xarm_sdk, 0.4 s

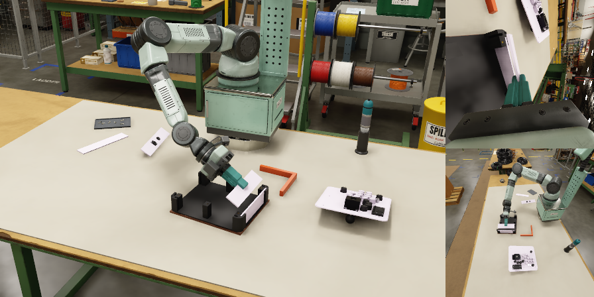R 480 144 96, 13 84 -53, 8 52 85, 2. Camera 1645 509 829, -84 -31 -45, -34 94 0
arm.set_servo_cartesian([479.7, 144.4, 96.4, 121.8, 0.2, 171.3])
arm.set_gripper_position(21)

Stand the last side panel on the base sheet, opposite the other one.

arm.set_servo_cartesian([470.7, 96.7, 100.8, 138.2, -0.4, 171.7])
arm.set_gripper_position(0)
